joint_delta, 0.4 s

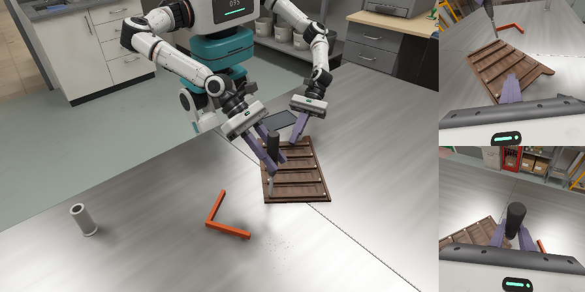R joints 103 48 -122 76 -101 23 33, 730 -329 168, 75 14 -65, 18 -98 0, 31. L joints 60 15 -78 64 -80 34 -48, 589 -104 37, 25 -78 -57, -95 -30 0, 0. Torso joints 329. Base. Camera 1119 -747 703, -65 41 -64, 58 81 -8

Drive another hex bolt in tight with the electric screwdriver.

R494499499498492496505469 L499495495488498507499500 B500500500
